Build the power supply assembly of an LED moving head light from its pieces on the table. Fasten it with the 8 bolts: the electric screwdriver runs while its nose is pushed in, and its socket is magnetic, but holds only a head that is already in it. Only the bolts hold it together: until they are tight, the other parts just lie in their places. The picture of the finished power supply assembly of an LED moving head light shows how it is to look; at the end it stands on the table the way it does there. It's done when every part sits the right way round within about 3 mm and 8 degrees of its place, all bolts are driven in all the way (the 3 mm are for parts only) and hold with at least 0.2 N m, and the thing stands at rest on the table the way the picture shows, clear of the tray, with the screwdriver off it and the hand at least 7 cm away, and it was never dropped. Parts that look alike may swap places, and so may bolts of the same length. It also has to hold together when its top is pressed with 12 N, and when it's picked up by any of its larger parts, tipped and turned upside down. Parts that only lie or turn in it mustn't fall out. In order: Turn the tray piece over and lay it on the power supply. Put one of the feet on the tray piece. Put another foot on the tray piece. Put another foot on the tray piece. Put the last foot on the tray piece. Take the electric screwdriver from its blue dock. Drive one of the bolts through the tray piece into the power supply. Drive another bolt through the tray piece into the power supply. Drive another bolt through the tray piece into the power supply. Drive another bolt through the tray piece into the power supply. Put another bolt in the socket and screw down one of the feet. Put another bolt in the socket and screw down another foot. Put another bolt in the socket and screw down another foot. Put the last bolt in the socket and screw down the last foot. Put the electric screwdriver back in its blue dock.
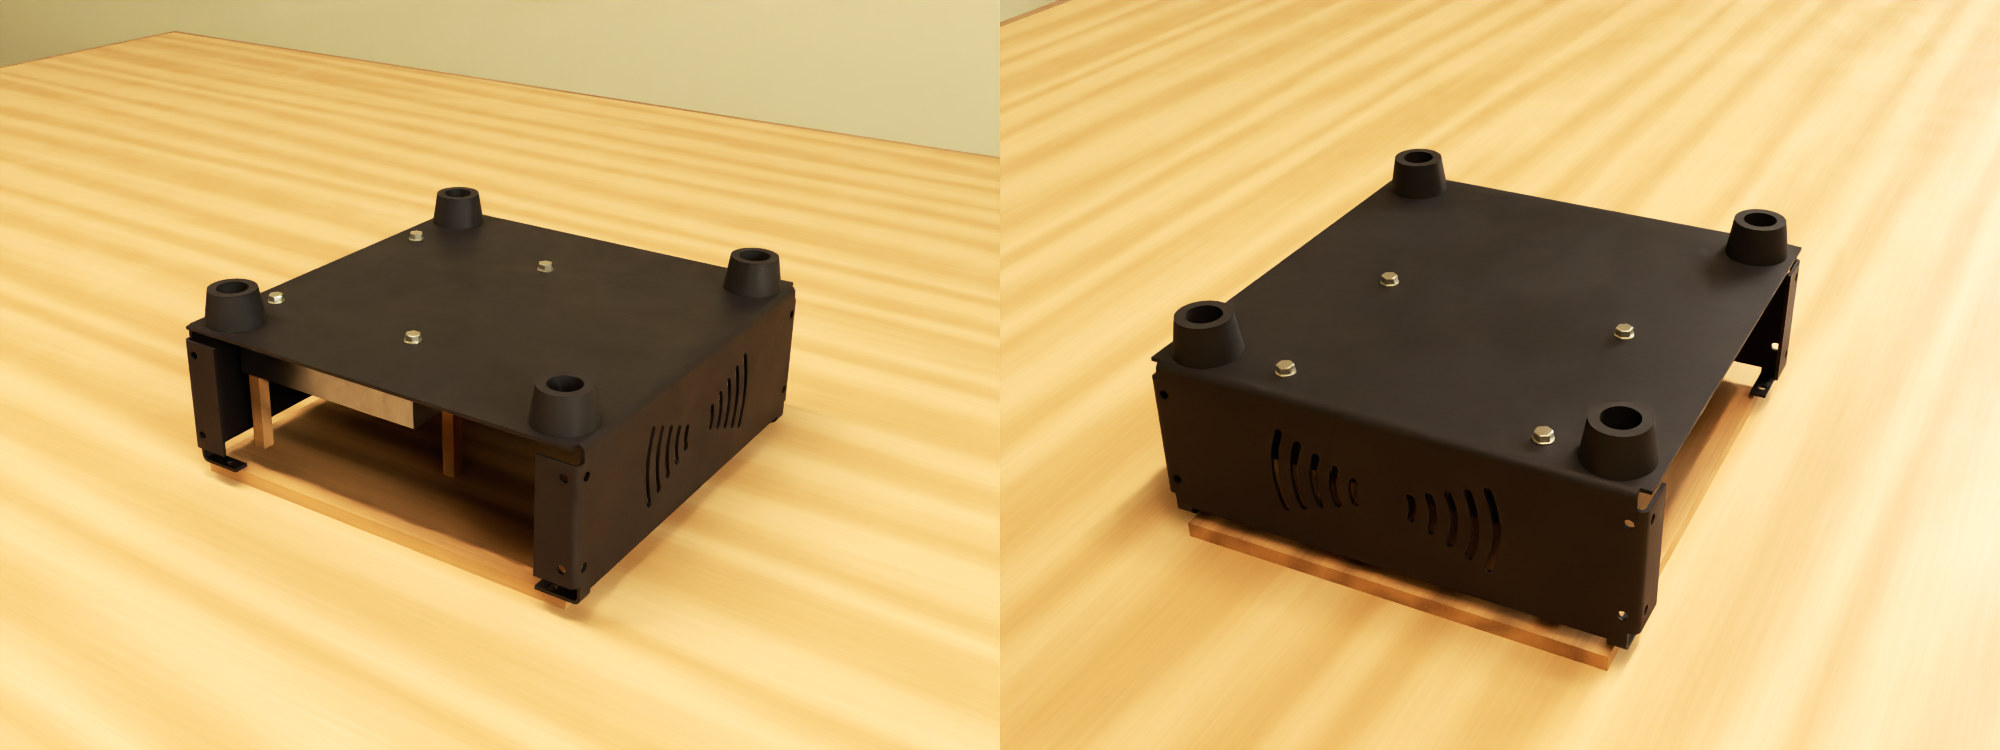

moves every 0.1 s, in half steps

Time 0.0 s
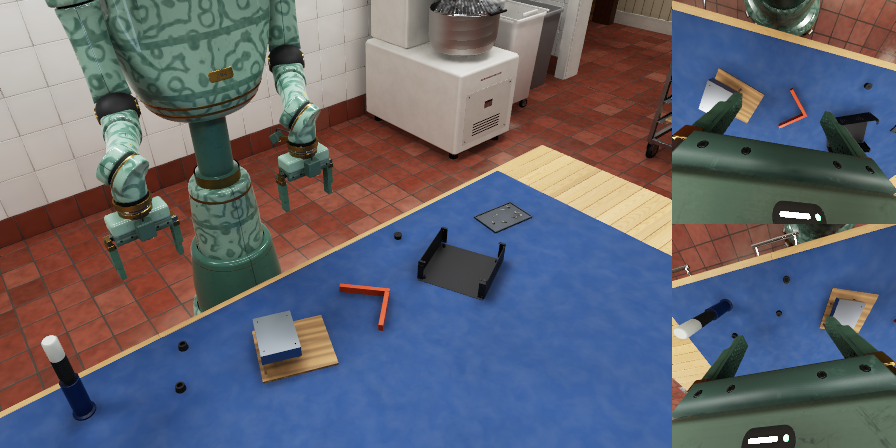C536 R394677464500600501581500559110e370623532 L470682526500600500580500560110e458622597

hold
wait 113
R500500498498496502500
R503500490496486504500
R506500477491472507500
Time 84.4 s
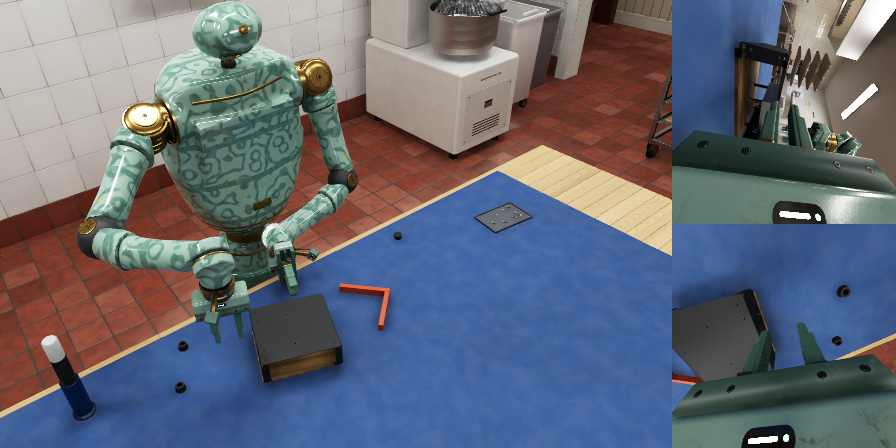C536 R426723453500600500404500474037e362673483 L459730501526500404501400500013e490719608

R412534475500498500503 L524474539510500503506
R412534475 L546482555519500506500e555492552
R412534475500500500505 L563494567529500509508
R418538475 L575502572539500510500
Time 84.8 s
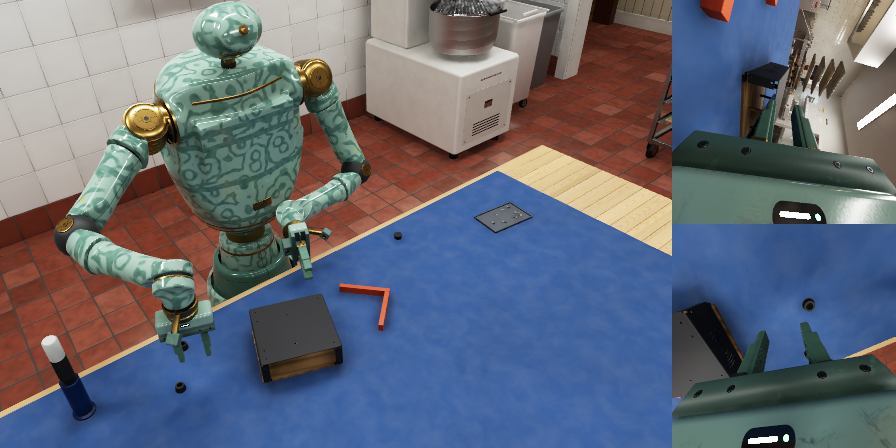C536 R407730447501600500404500473045e348674487 L470728513526519405506402482022e501717619

R428544478 L579508575545500511503e572468562
R449548485 L581512575549500513500
R471548491 L579514575553498516503
R488536497 L578512577557498516500e569448533
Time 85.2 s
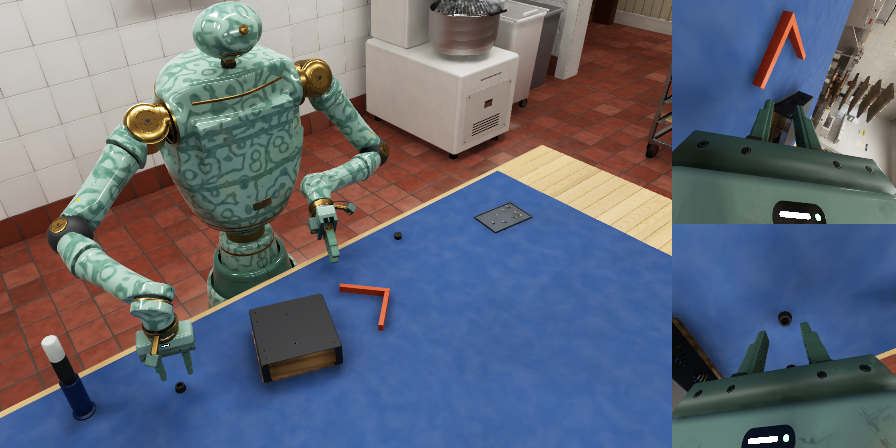C536 R398740444500600500404500473045e342676490 L486730529522554419515416448028e515710631

R496522500 L578512581559500514504
R500510500 L580512583561500514500
L578510585561500516503
L578506585559498516500
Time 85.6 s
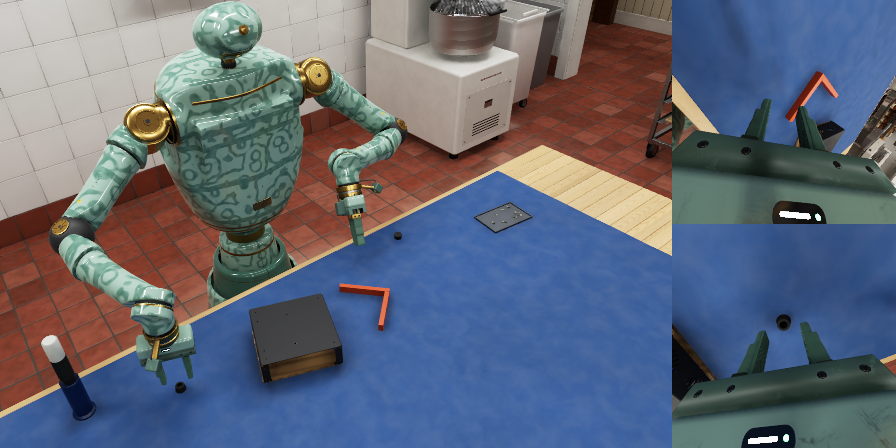C536 R397743444500600500404500473045e342677491 L503732547513585449522447418036e530696637

L577504587557498516504
L579504587553498514500
L581502587551500513505
L578506583545500513500
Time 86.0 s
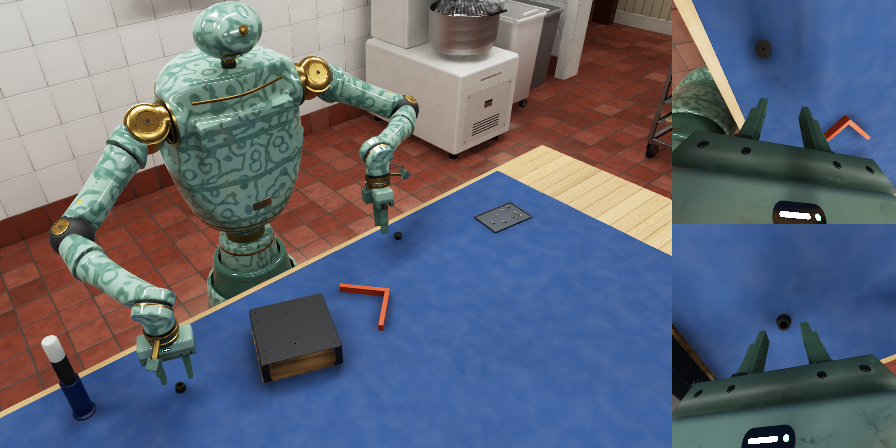C536 R398743444500600500404500473045e342677491 L519733565504598483525482405045e539680642

L572512576537498510500
L556526556525498507500
L538538536516498504500
L518536518
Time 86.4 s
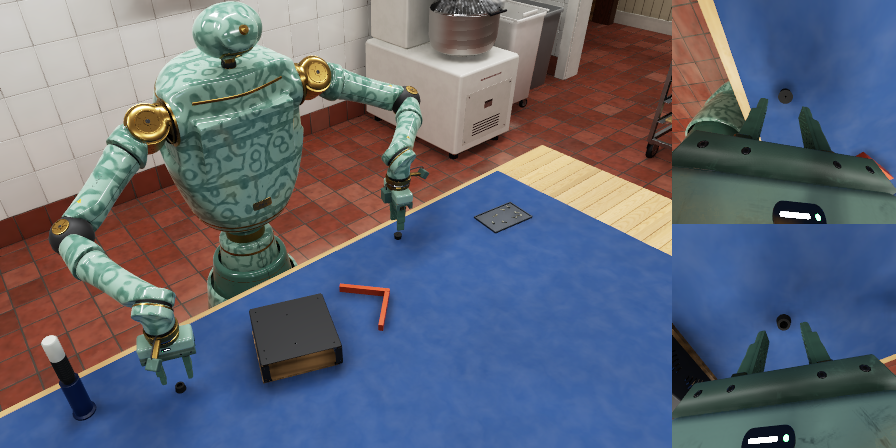C536 R398743444500600500404500473045e342677491 L529740575500600499527499404045e540675647

L505524507
L500512500
L500504500
hold
hold
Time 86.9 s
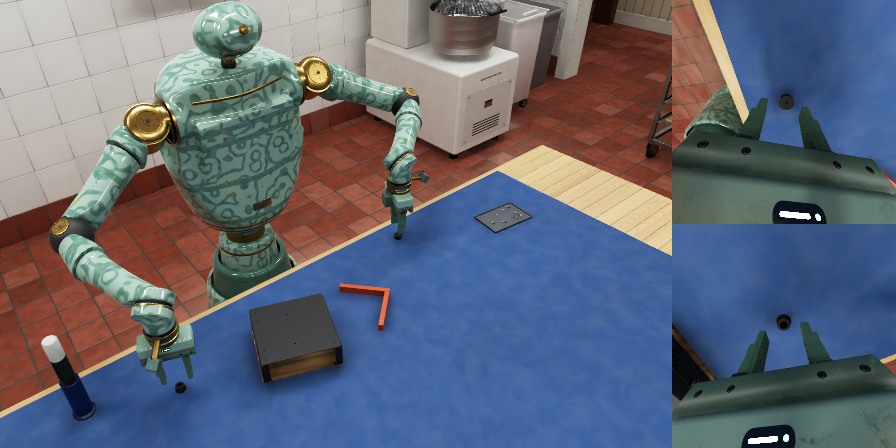C536 R398743444500600500404500473045e342677491 L530742575500600499527499404045e539676647

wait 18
R500502500 L500502500
R500508498 L500506498
R500518498 L500516496
R500524498500500500493 L500524496500500500493
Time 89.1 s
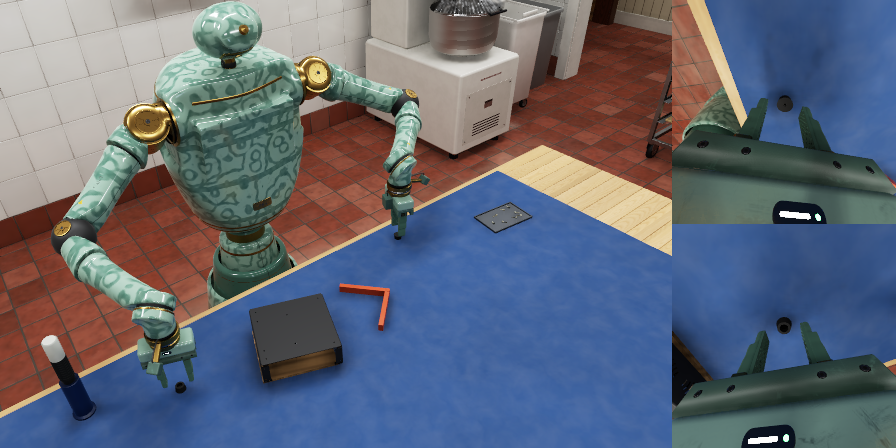C536 R398745444500600500404500473045e343678491 L530744575500600499527499404045e539677646

R500528498 L498526496
R500526500 L498522498
R500516502 L500514500
L500504502500500500500
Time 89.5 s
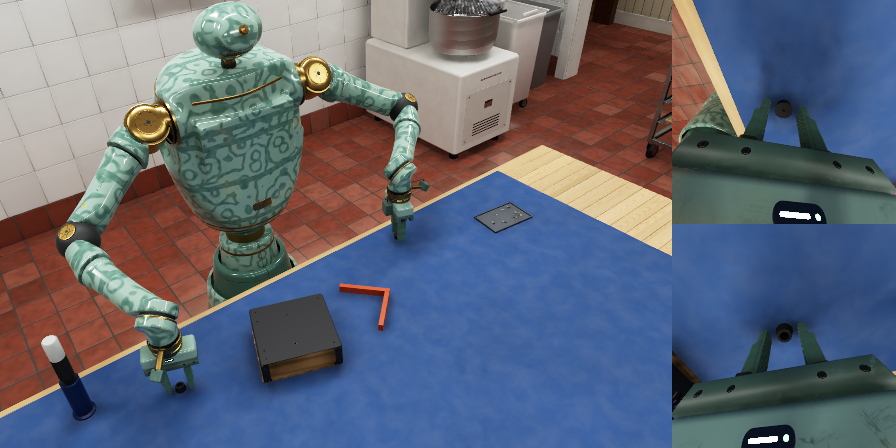C536 R398750444500600500404500473038e345680491 L530749574500600499527499404038e538680646

R500500500 L500500502
hold
hold
R500498500500500500462 L500498500500500500462
hold
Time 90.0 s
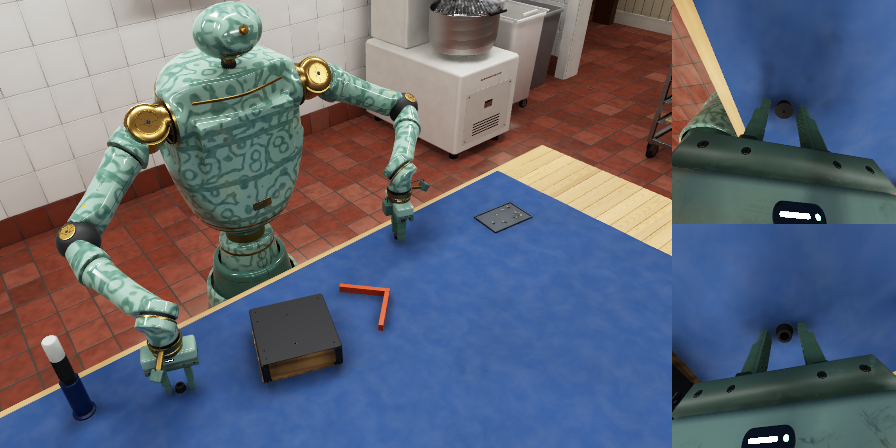C536 R398750444500600500404500473034e345680491 L530749574500600499527500404036e538680646

hold
hold
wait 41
R500498502
R500490502
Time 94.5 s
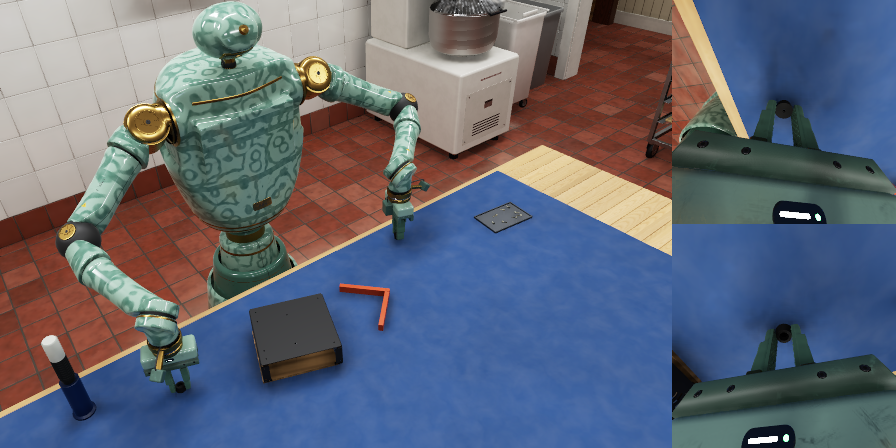C536 R398750444500600500404500473021e345680491 L530749574500600499527500404023e538680646

R500480500
R504466500
R514454501
R536444504
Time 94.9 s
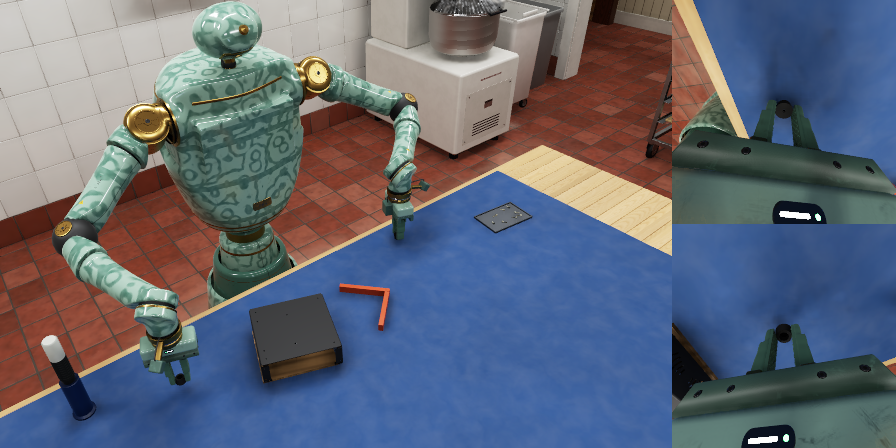C536 R400742444500600500404500473021e344678490 L530749574500600499527500404023e538680646

R556442504
R572448506 L500500500
R582452509
R588456509
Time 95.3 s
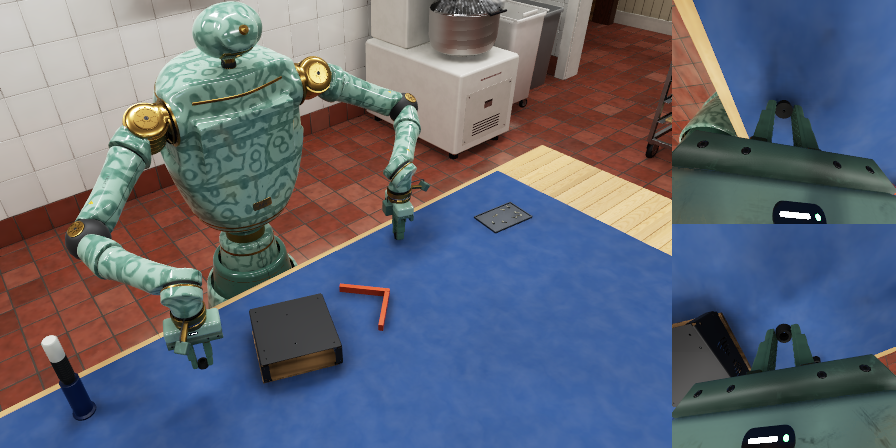C536 R416731445500600500404500473021e353676486 L530749574500600500527500404023e538680645

R590456509
R588456509
R588456509
R584462509
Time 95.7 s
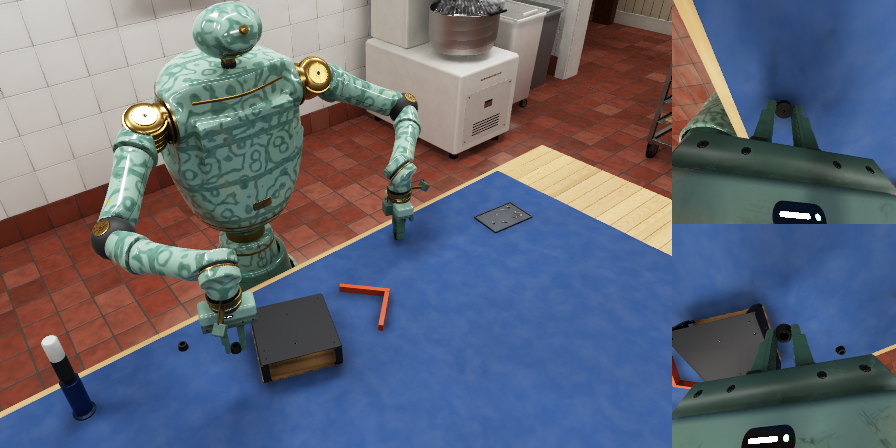C536 R435722447500600500404500473021e369673482 L530749574500600499527500404023e538680645

R580470508
R566488507
R548504505
R524514503
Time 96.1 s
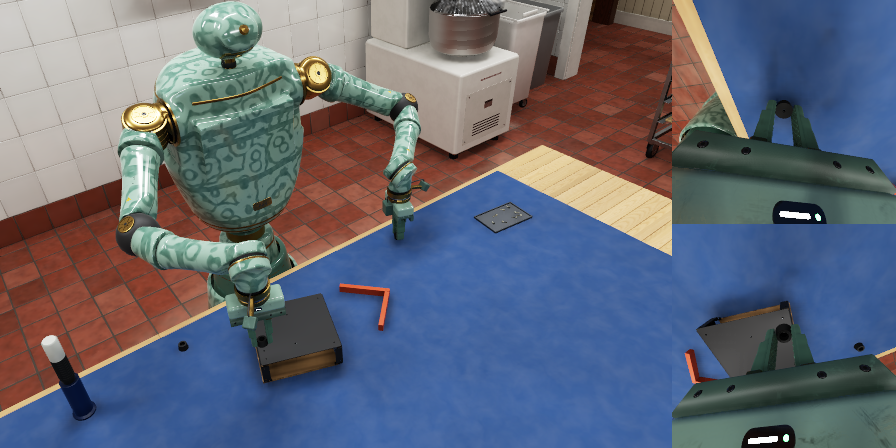C536 R447720448500600500404500473021e383671482 L530749574500600499527500404023e538680645

R506516501
hold
hold
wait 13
R500500502
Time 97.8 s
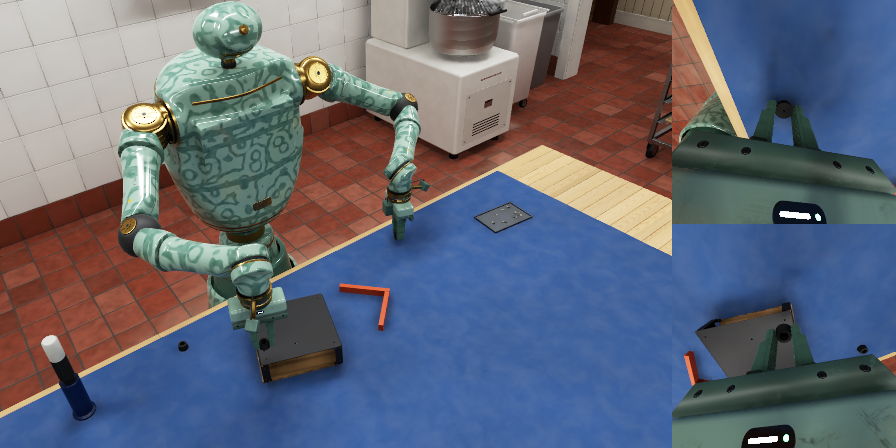C536 R447722448500600500404500473021e384672483 L530749574500600499527500404023e538680645

R500504502
R498508500
R498514500
R498522500
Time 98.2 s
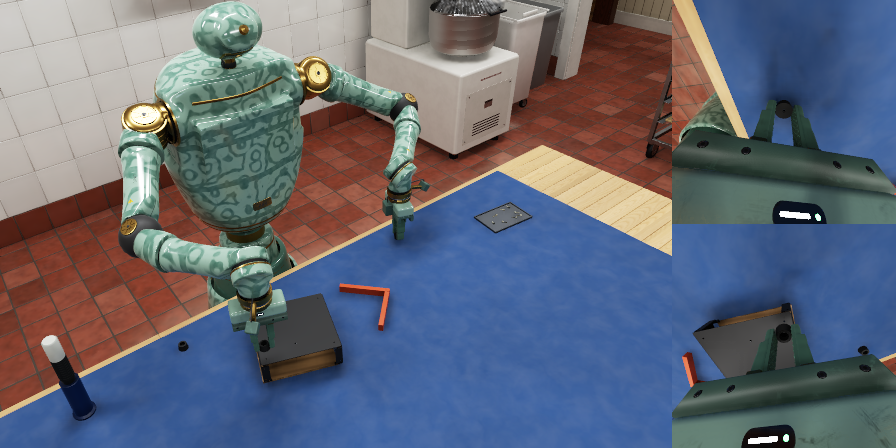C536 R447724448500600500404500473021e384673483 L530749574500600499527500404023e538680645

R498530500
R498536500
R500532500
R500522502
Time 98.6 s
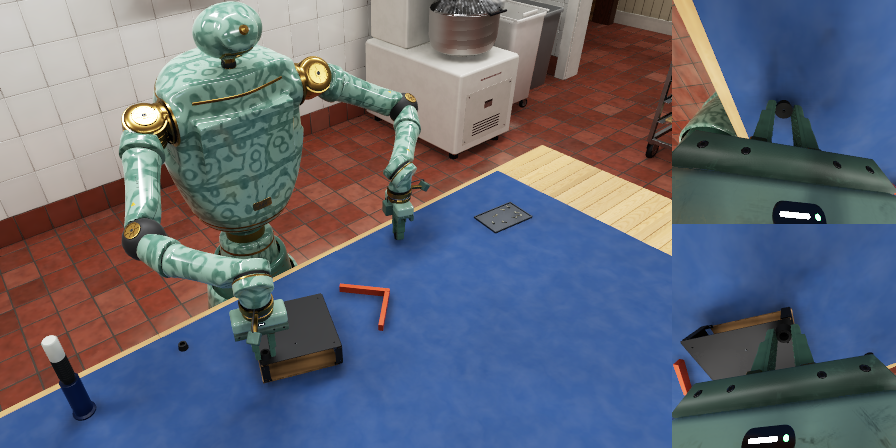C536 R447731448500600500404500473021e385677485 L530749574500600499527500404023e538680645

R500510502
hold
R500500500
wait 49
R500500500500500500515
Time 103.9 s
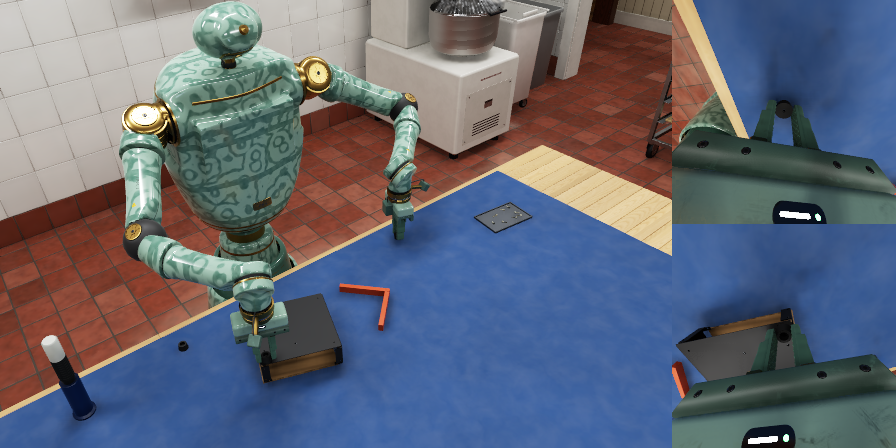C536 R447732448500600500404500473021e385677485 L530749574500600499527500404023e538680645

R500500500500500500512 L500494500
L500486500
L496472498
L493456493498500504500
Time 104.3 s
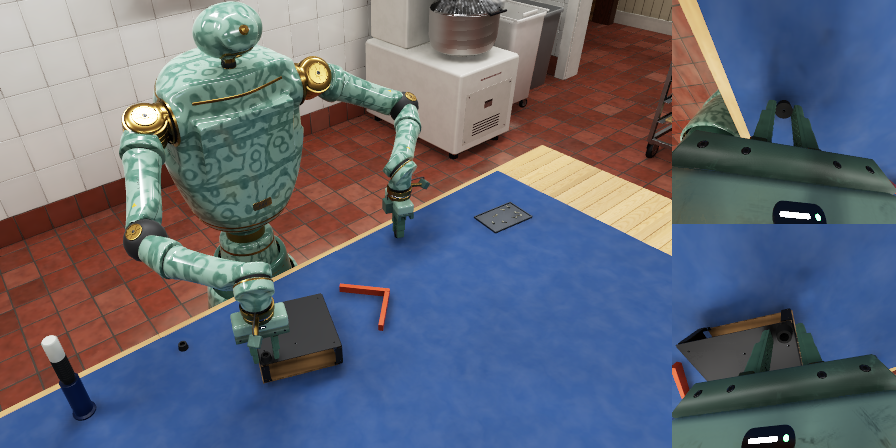C536 R447733448500600500404500473033e385677485 L529746574500600499527499404023e539679646

R498494502 L484440480493498509500
R498486502 L470430465488494519500
R500472504500500498500 L455426449483492528500
R503458508502500496505 L446428438476490536500
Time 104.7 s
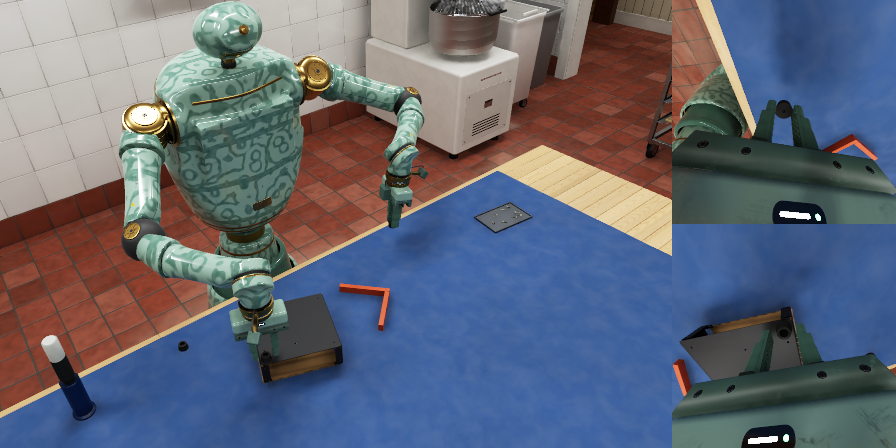C536 R447730449501600500404501473033e384676484 L524732567488599491531495405023e541675644

R510444523509496489500 L443430432474490539500
R517434544517492476500 L441430429471488545500
R526430561526490463500 L441428427471488549500
R530428574533488453500 L441428427470488551500
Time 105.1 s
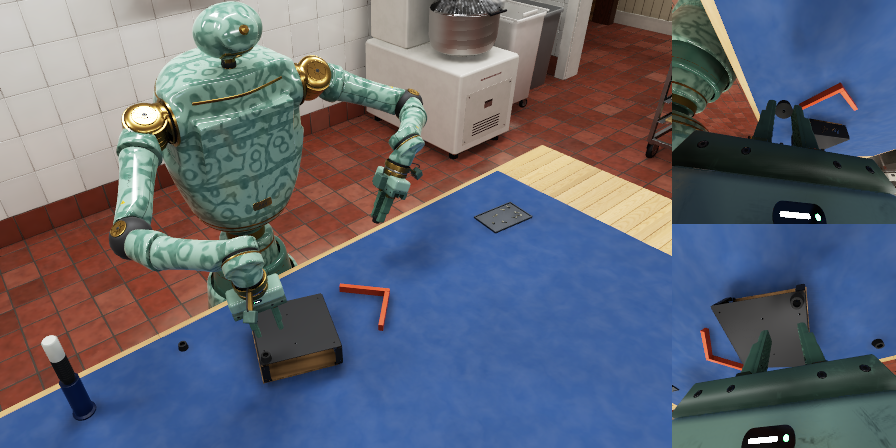C536 R451717457517598511407520470038e378674483 L512717552460587470541488410023e541676641

R534428580536486443500 L443426428470488553500
R535428584539484436500 L443424430470490555500
R533428586539484432500 L445424432472490555500
R531424586540486428500 L447422432472492555500
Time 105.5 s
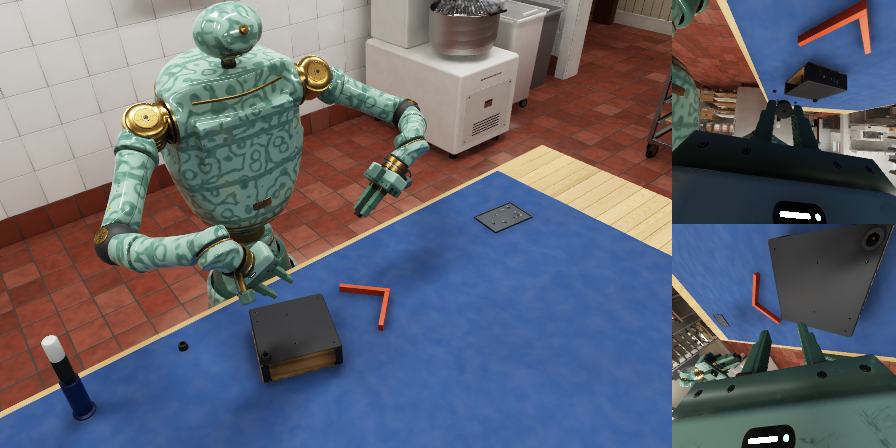C536 R458701474553575538429564472038e368680486 L500701538434558452552489416023e539682636

R531422584538488428500 L447422432474492554500
R532420582536490429500 L449422432476494552500
R528422575531494435500 L451424434479496546500
R525424571528496441500 L452428439482496540500
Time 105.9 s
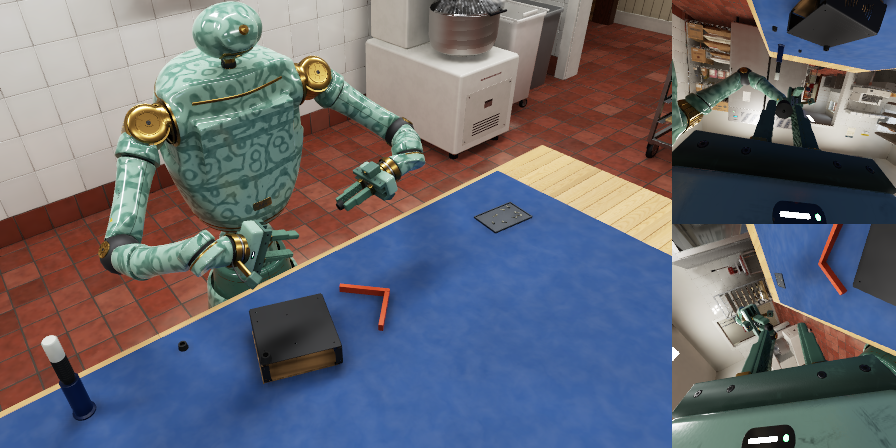C536 R465685491577531556471595488038e365694495 L489685523421522442558496419023e533692625

R522434563521498452500 L458436445485496533500
R517448552516498465500 L466448456489498525500
R512464537510498477500 L475464467492498517500
R507476525507500487500 L484478480495498510500
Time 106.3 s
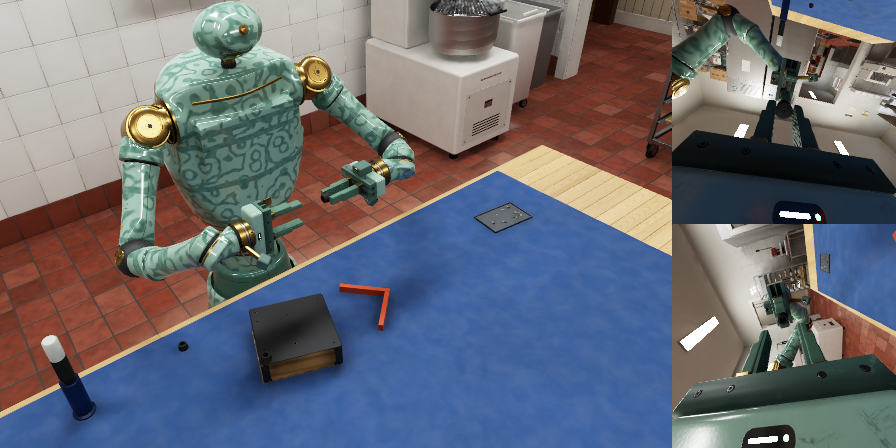C536 R468674502580503559497600499038e368703503 L482673514420502440560500420023e527697615

R505488513 L491488491498500504500
R501494506 L496494498
hold
hold
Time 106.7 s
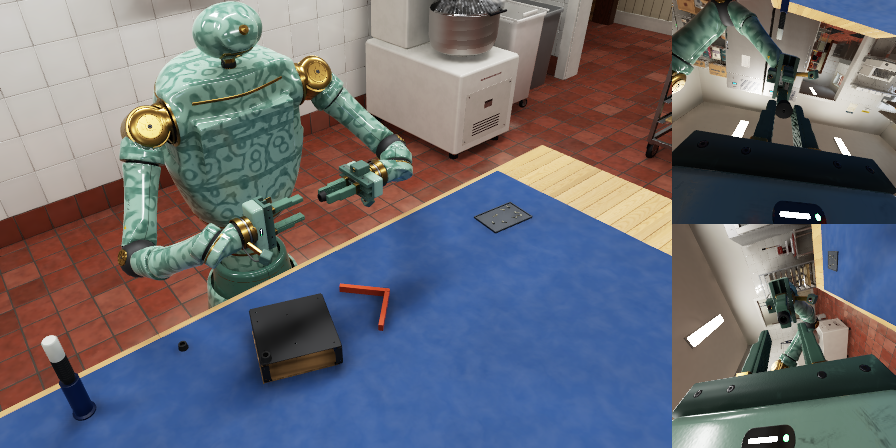C536 R469672503581500559499600501038e369704504 L481672512420500440560500420023e527698613

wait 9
R502500502
R505500507
R515498514
R522498518
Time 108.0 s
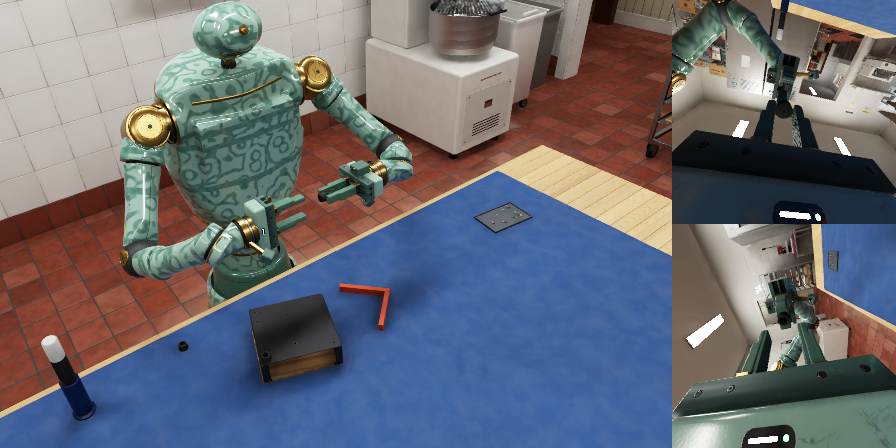C536 R470672505581500559499600501038e370705504 L481672512420500440560500420023e527698613

R532498523
R537500528
R537500530
R532500525
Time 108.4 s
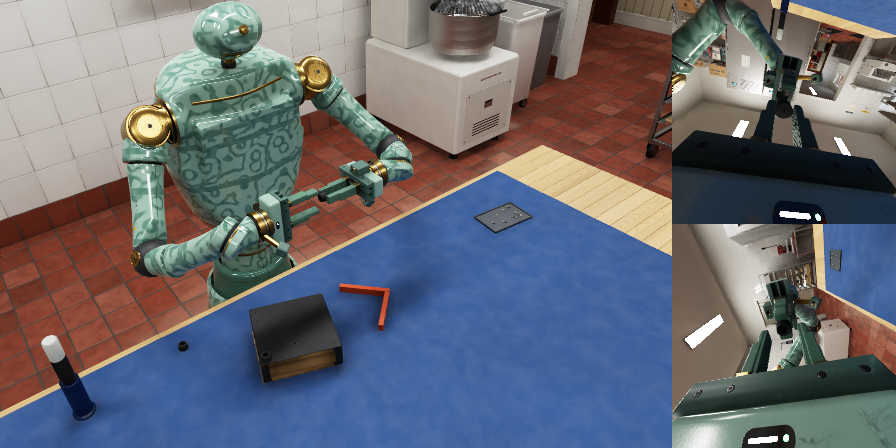C536 R478672510580500559499600501038e376706506 L481672512420500440560500420023e527698613

R518498516
R507498507
hold
hold
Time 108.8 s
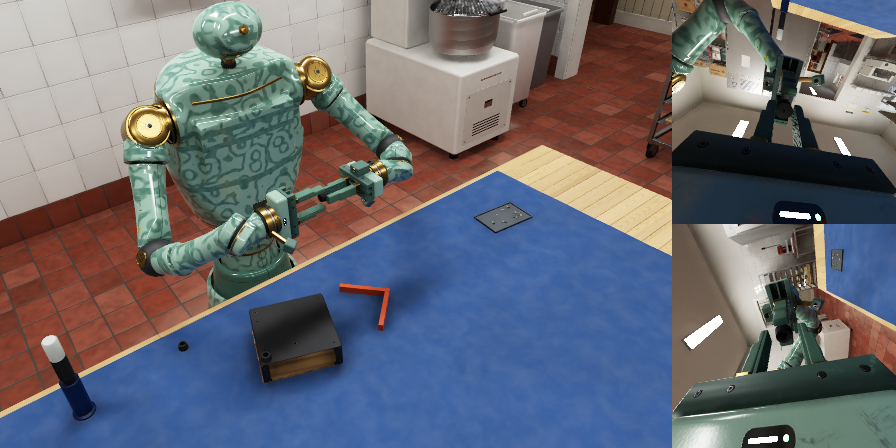C536 R481672512581500559499600501038e378706506 L481672512420500440560500420023e527698613

R498500500500500498462
hold
hold
hold
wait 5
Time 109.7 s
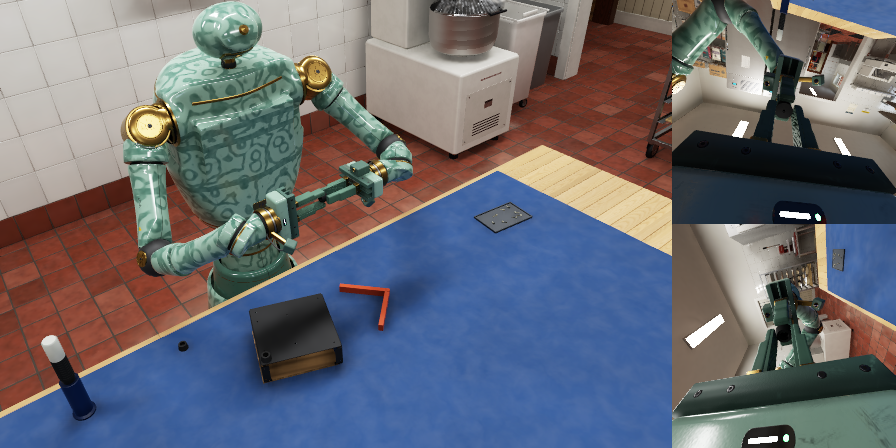C536 R481672512581499559500600501021e378707507 L481672512420500440560500420023e527698613

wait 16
L500498500500500502514
L500498500500500502513
hold
hold
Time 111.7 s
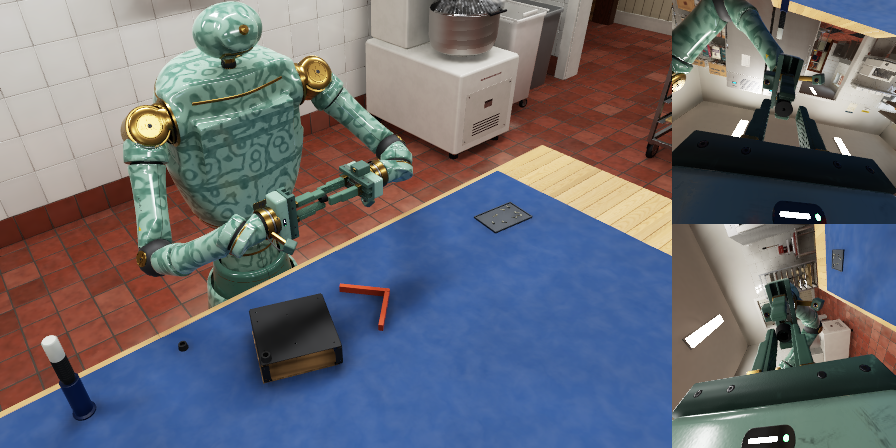C536 R480672512581499559500600501021e378707507 L481672512420499440560501420036e527698613

L498500502
hold
L502500504
L509500507
R496498500 L519502514505500494500
R490498495 L526508523512500483500
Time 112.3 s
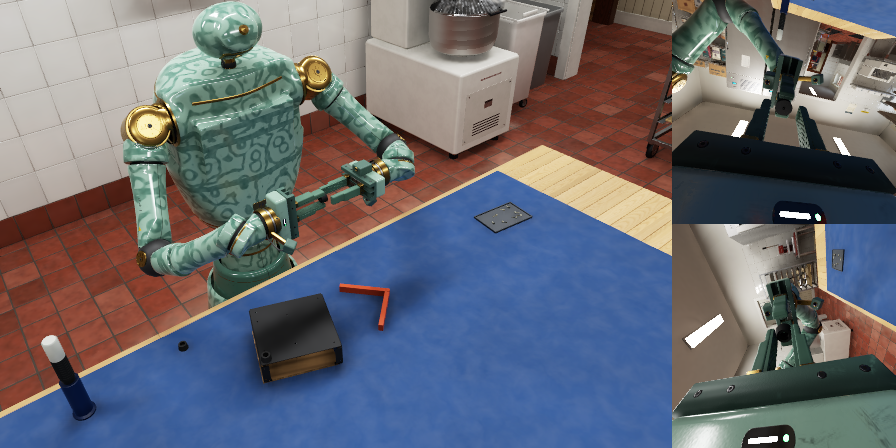C536 R480672512581499559500600501021e378707507 L483672514420501440560501420036e528697615

R486504484498500504500 L527516527526500465500
R483516468493500509500 L525528529543502440500
R491532451486500519500 L525534527556502425500
R501554436474500533500 L527536527561500418500
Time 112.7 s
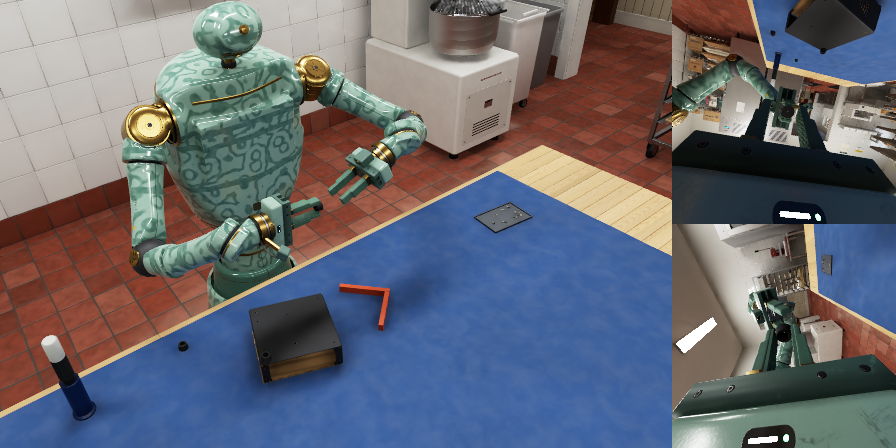C536 R478676506580508559493600496021e375703503 L488678520429547448559501419036e540678615

R512568427463500550500 L531534529561498416500
R515576419455500562500 L533530532561500416500
R513580415448500569500 L533522532557500421500
R511580413444502573500 L527516527549500435500
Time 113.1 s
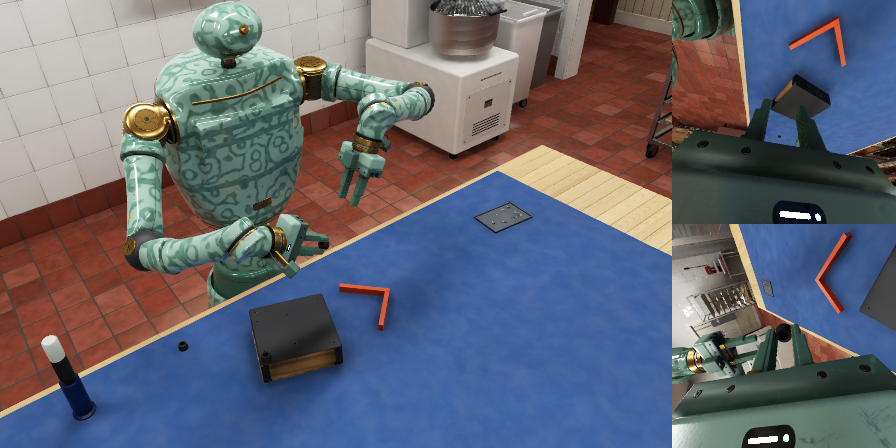C536 R481692489566556550455583467021e382686489 L495685526473594480560500420036e543651599

R511576413444502575500 L520512524537500450500
R509574412444502573500 L512510519526500467500
R509570414447500567500 L505506511514500481500
R509566418454500559500 L501502506
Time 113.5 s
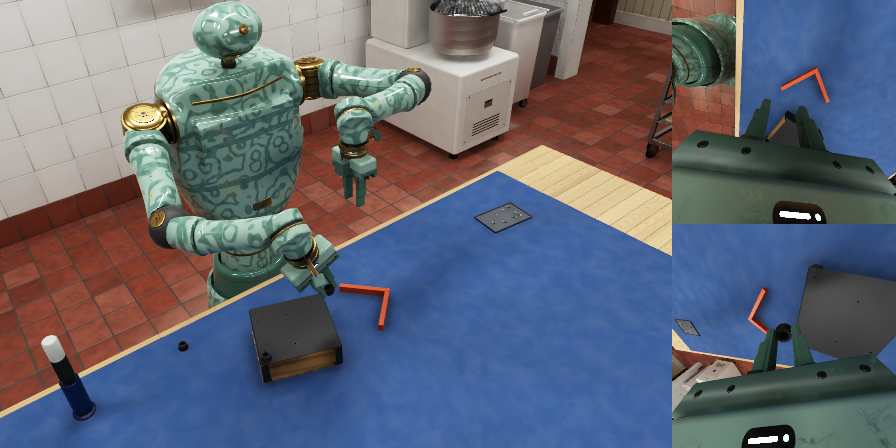C536 R482708470525595520424532444020e403668487 L498687529500600499560499420036e539640590

R509562433463500546500
R507554454473500529500 L498500502
R505544474482500516500
R503532490
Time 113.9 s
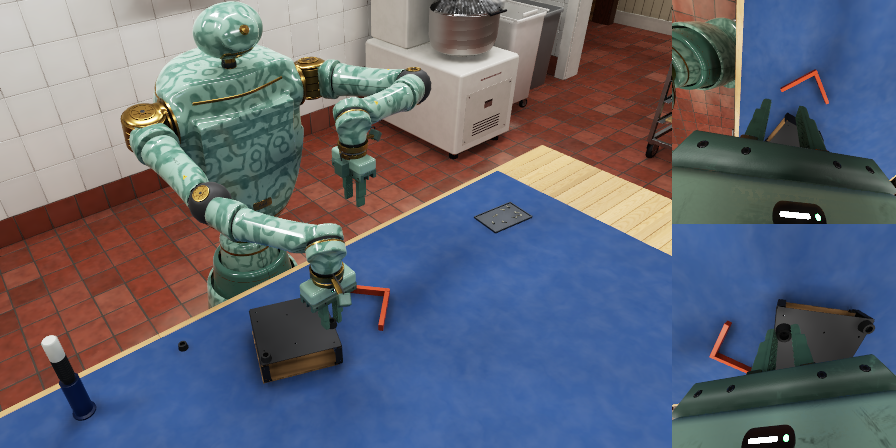C536 R483720459501600501419501441020e422662497 L498687530500600500560500420036e538640590

R502520500
R502510504
hold
hold
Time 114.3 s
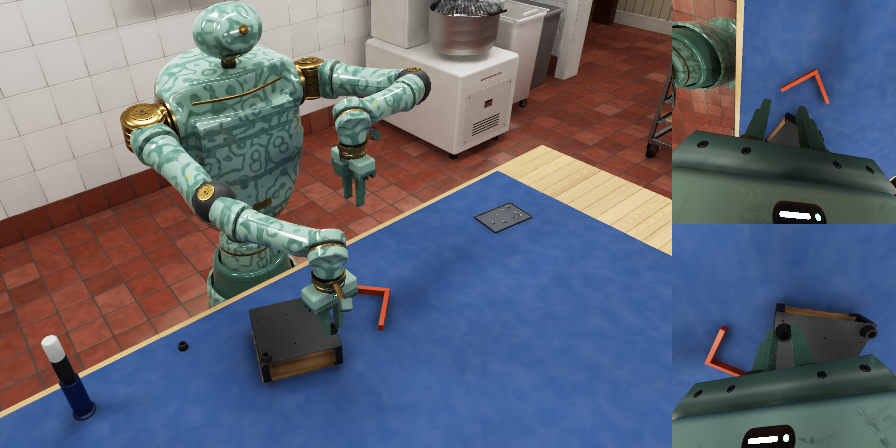C536 R484722458500600499419500441021e423663498 L498687530500600500560500420036e538640590

hold
hold
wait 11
R500500500
R500504500
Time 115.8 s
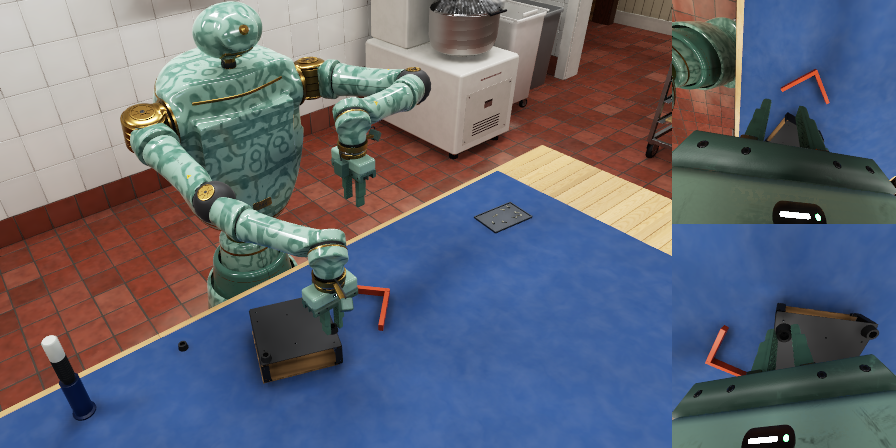C536 R484723459500600500419500441021e423663498 L498687530500600500560500420036e538640590

R502510502
R502518502
R500526502
R500532500
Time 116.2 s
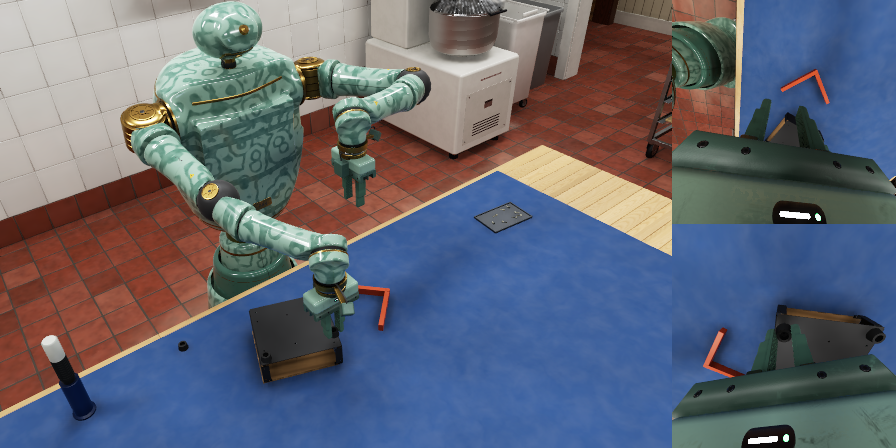C536 R484726459500600500419500441020e424663500 L498687530500600499560500420036e538640590

R500530500
R500520500
R500510502
hold
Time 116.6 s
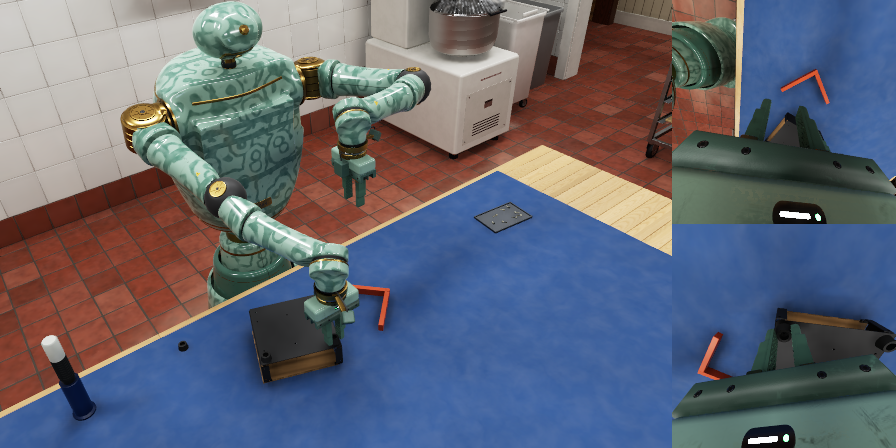C536 R484731459500600500419500441021e427664503 L498687530500600499560500420036e538640590

hold
hold
hold
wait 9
R500500500
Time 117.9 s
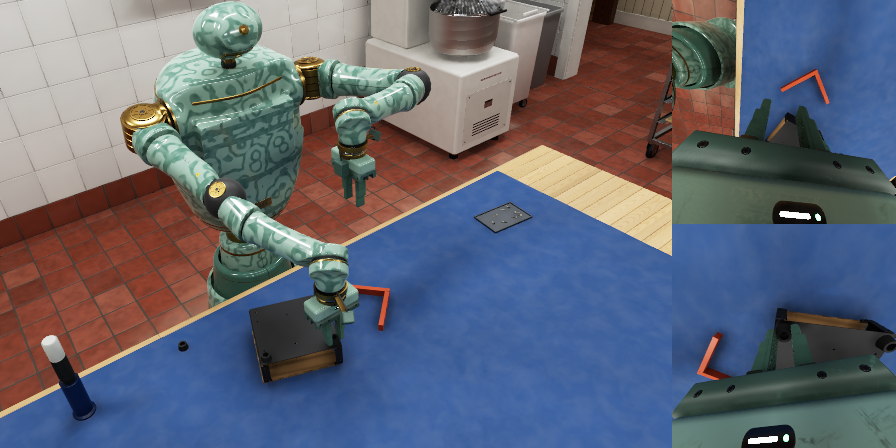C536 R484731459500600500419500441021e427664503 L498687530500600500560500420036e538640590

hold
hold
hold
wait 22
R498498500500500500514
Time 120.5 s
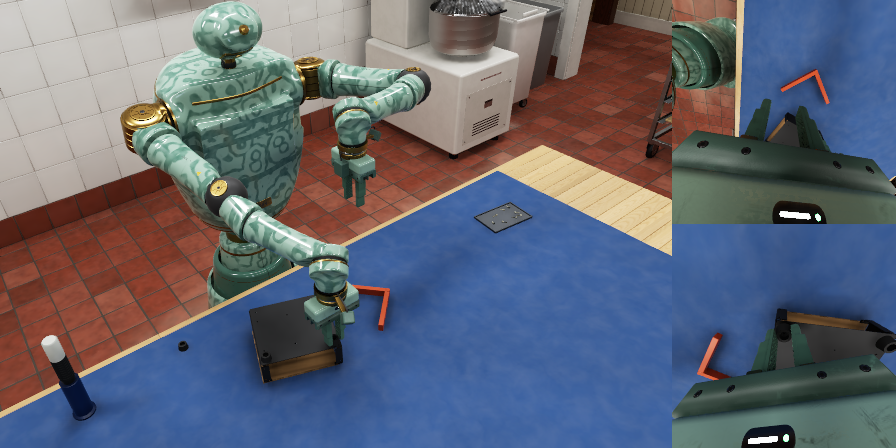C536 R484732459500600500419500441021e428663503 L498687530500600500560500420036e538640590

R498498500500500500512
R500498502
hold
hold
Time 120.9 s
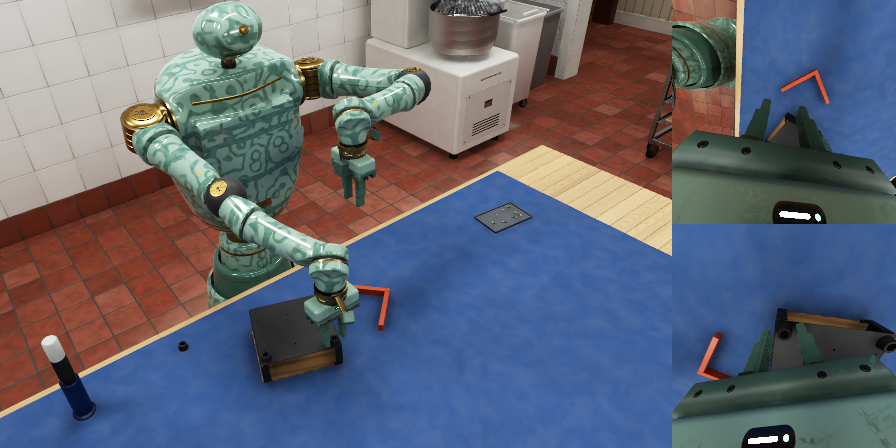C536 R484731459500600500419500441035e428664503 L498687530500600500560500420036e538640590

hold
R498496500
R500488500
R498476502
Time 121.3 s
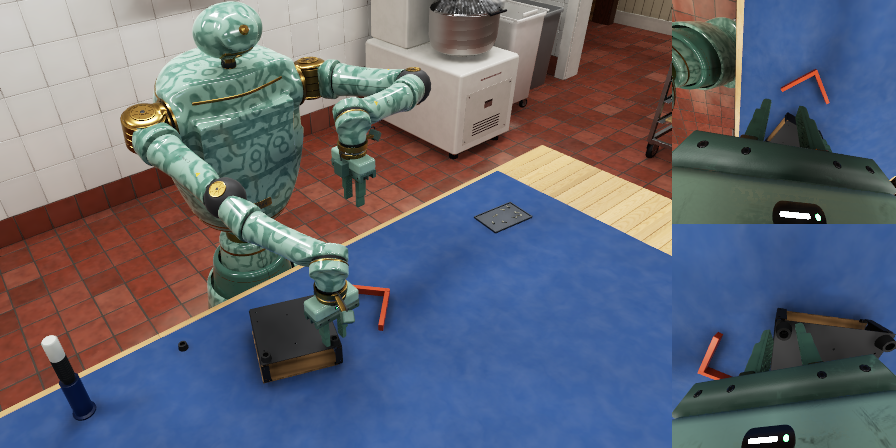C536 R484731459500600500419500441033e427663502 L498687530500600500560500420036e538640590

R492460503
R477454504
R455454507
R434458513
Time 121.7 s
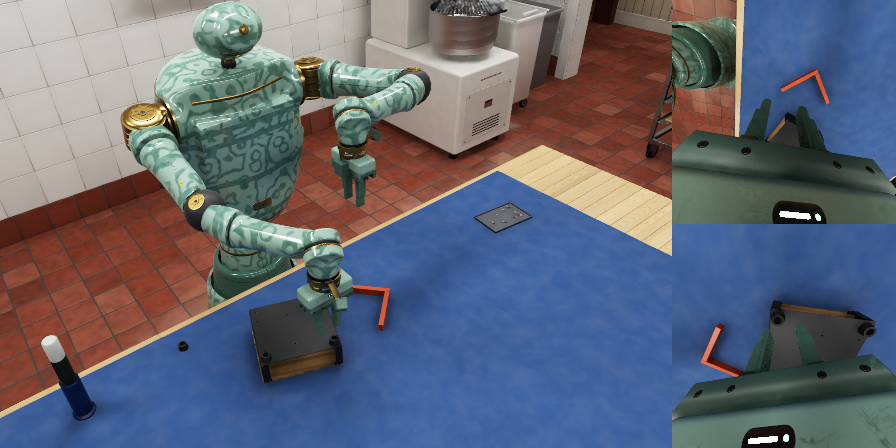C536 R480722459501600499419500441033e415667493 L498687530500600499560500420036e538640590

R416468515e393518448
R406478518502500500505
R397488519
R397494519
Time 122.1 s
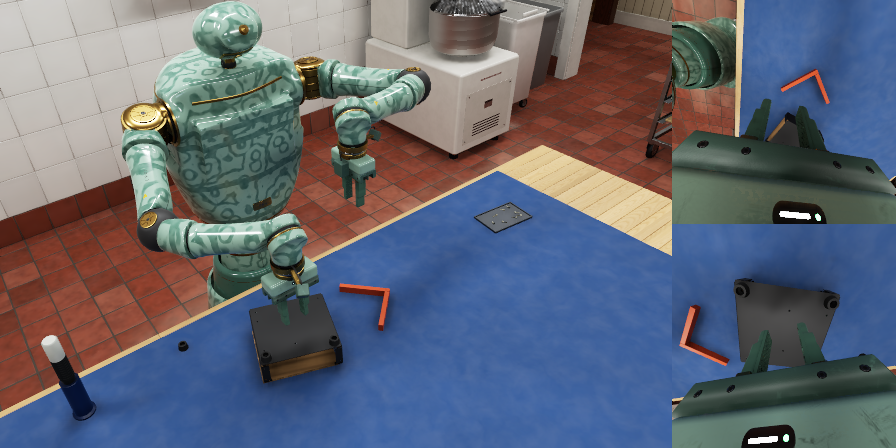C536 R461717463501600498419500441038e391671484 L498687530500600499560500420036e538640590

R397498519
R397500519
R397504519
R397506519504500502503
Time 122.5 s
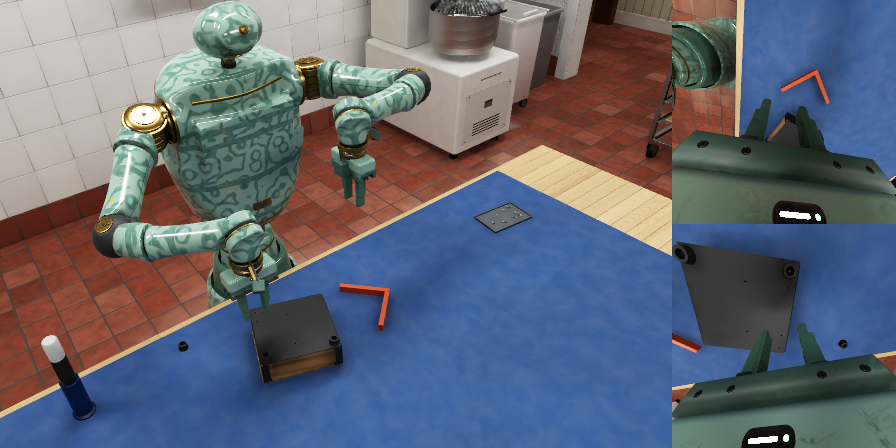C536 R439717466501600498419500441038e368671482 L498687530500600499560500420036e538640590

R398510517
R400514518502500502504
R402520518
R404530516
